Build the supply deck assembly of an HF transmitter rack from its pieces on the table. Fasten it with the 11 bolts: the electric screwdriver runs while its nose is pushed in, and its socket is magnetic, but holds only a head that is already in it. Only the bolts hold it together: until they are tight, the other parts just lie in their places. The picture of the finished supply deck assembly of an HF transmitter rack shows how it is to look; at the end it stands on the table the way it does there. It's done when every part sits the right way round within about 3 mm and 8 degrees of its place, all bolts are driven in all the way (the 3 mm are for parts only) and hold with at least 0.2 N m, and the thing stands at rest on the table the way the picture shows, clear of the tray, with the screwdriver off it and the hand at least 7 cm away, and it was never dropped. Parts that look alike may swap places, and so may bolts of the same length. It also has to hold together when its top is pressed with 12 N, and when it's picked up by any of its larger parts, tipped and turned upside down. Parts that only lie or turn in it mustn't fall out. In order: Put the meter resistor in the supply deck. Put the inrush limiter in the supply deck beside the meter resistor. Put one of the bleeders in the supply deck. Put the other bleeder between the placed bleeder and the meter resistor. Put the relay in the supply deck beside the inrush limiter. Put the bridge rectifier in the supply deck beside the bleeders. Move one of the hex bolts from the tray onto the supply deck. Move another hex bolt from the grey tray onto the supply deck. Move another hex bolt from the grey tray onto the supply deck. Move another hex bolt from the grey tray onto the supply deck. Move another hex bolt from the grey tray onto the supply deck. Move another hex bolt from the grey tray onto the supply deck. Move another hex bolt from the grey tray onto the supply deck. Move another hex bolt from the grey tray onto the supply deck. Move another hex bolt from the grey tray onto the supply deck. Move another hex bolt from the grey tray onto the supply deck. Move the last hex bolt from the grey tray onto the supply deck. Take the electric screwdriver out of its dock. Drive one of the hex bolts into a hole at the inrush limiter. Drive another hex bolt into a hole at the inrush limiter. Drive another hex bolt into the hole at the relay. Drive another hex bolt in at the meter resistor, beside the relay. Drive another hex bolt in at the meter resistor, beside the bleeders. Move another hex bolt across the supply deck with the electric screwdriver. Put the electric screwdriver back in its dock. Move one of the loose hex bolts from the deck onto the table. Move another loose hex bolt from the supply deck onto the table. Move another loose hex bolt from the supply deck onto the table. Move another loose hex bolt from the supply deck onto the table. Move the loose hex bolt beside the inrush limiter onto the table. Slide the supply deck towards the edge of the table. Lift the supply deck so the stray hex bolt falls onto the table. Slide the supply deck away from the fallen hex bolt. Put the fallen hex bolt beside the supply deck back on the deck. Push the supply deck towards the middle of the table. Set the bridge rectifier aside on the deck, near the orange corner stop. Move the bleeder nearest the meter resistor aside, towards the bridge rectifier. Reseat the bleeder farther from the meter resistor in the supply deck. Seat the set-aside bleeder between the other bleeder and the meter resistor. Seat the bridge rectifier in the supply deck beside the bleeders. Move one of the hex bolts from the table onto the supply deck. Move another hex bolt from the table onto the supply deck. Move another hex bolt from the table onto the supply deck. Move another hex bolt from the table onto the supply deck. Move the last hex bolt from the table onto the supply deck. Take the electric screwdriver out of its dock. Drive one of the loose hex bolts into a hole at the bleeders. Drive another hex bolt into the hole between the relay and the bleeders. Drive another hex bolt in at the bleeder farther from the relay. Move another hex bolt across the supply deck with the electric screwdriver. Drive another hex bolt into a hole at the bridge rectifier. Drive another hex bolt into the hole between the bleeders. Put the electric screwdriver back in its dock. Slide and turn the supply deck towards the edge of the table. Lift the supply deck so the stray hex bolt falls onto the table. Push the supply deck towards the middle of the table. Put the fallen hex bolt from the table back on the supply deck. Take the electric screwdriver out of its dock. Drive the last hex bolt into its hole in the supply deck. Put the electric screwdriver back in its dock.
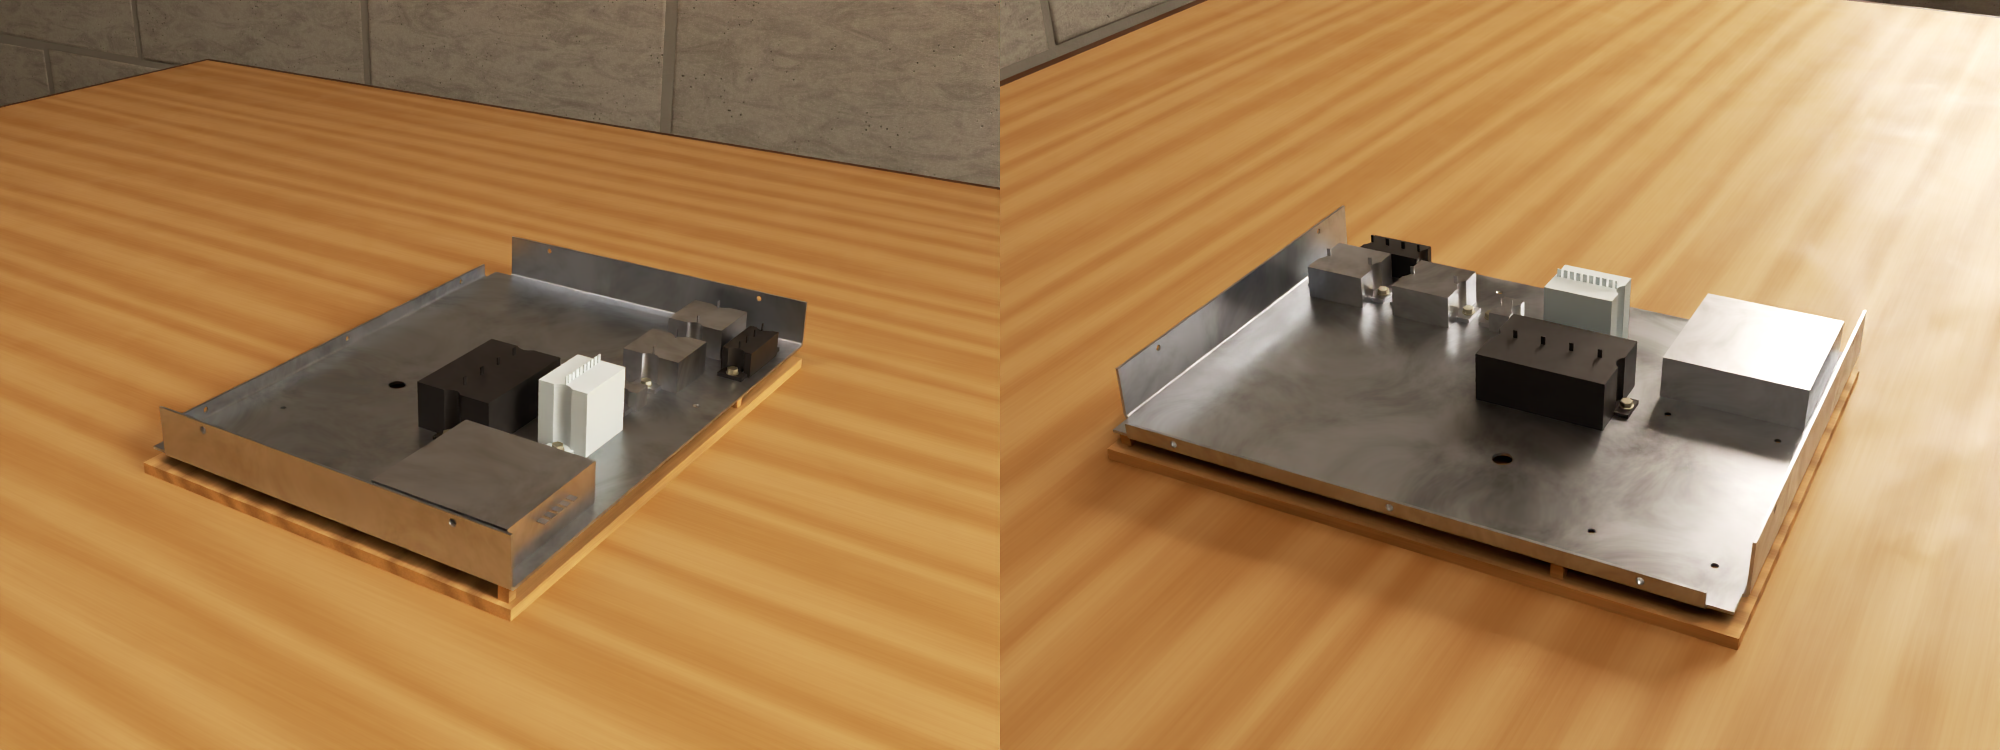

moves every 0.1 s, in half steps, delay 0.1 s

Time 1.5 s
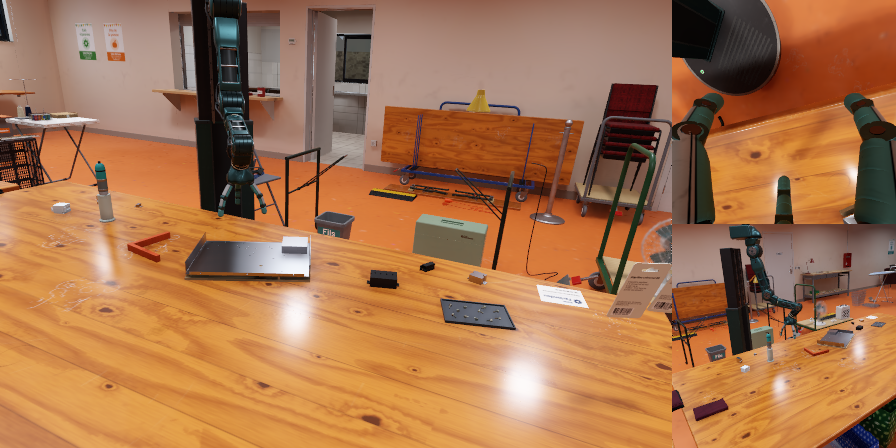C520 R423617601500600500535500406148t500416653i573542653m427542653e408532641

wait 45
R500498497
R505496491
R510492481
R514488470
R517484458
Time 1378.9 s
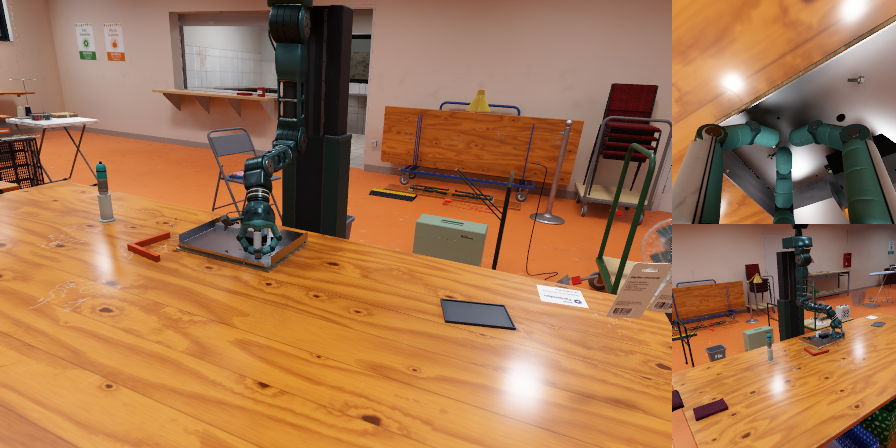C520 R454623514500600500488500599015t500485636i513508636m486508636e467555595

hold
hold
hold
Rm499501501
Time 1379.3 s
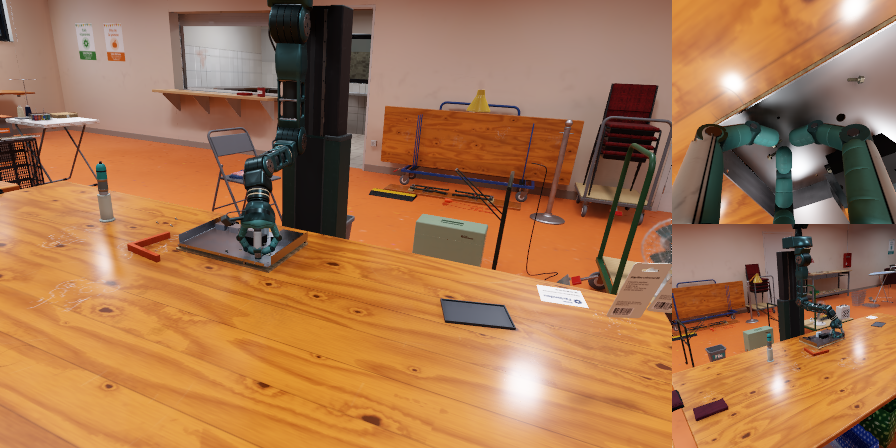C520 R454623514500600500488500599014t500485636i513508636m487508637e467555595

hold
hold
hold
hold
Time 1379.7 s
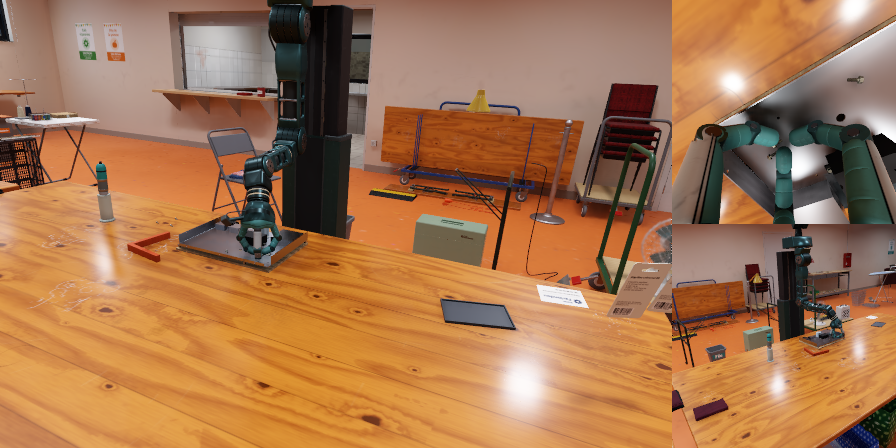C520 R454623514500600500488500599015t500485636i513508636m486508637e467555595

hold
hold
hold
hold
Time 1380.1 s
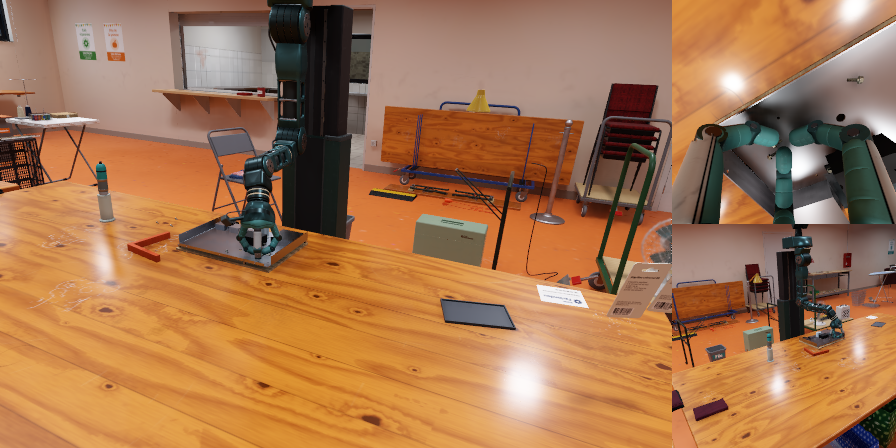C520 R454623514500600500488500599015t500485636i513508636m486508637e467555595

hold
hold
hold
R498498501
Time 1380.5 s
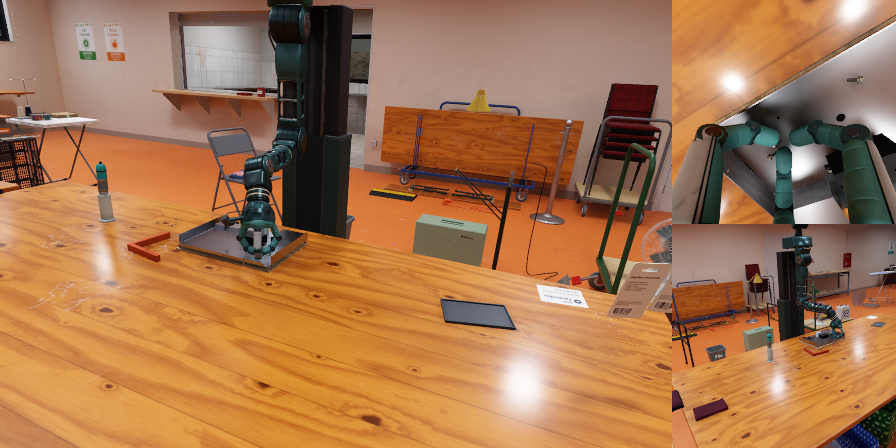C520 R454623514500600500488500599015t500485636i513508636m486508637e467555595

R500494503
R501484502m499500500
R502470499m500500499
R497458500
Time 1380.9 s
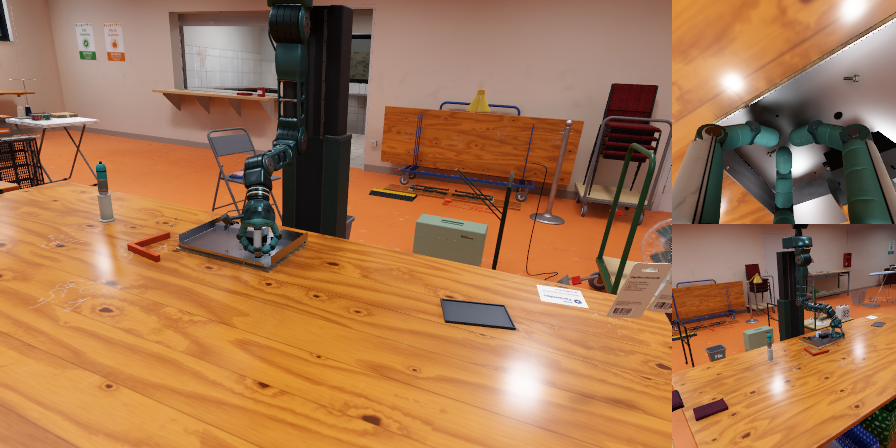C520 R454621514500600500488500599015t500485636i513508636m486508637e467555596

R493448504
R481448511500498500500
R467456522500496500500
R450472537502494499500
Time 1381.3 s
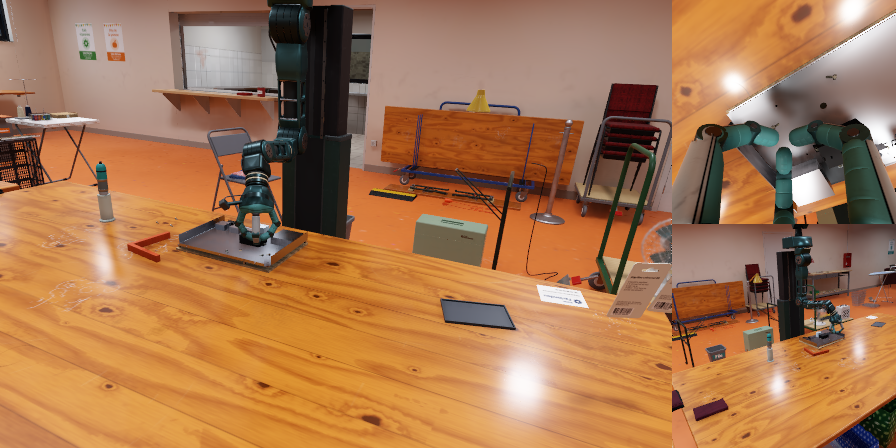C520 R452611515500600499488501599015t500485636i513508636m486508636e468555597

R435486547503492500500
R423496551501490502500
R414504556500490500500
R411508561500490500500
